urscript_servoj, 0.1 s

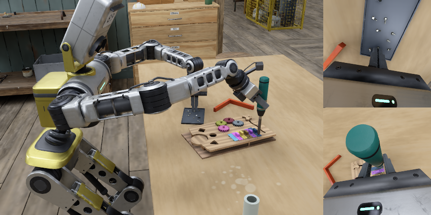R joints 103 10 -98 55 -97 53 -149, 696 -18 165, 66 24 -71, 34 -94 0, 33. L joints 92 52 -93 100 -89 88 -45, 456 244 15, 1 0 -100, -100 5 -1, 2. Torso joints 235. Base. Camera 447 -1137 691, -9 90 -43, 100 8 -4
servoj([1.8051, 0.1764, -1.7170, 0.9596, -1.6949, 0.9198, -2.5974]) # right
rq_move(178) # right
servoj([1.6025, 0.9150, -1.6278, 1.7487, -1.5549, 1.5344, -0.7891]) # left
rq_move(251) # left
set_torso([0.235])
set_base([0.000, 0.000, 0.0000])

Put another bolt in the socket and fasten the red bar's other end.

servoj([1.8037, 0.1770, -1.7169, 0.9598, -1.6939, 0.9192, -2.5977]) # right
rq_move(252) # right
servoj([1.6080, 0.9185, -1.6216, 1.7522, -1.5506, 1.5355, -0.7891]) # left
rq_move(254) # left
set_base([0.000, 0.000, 0.0002])
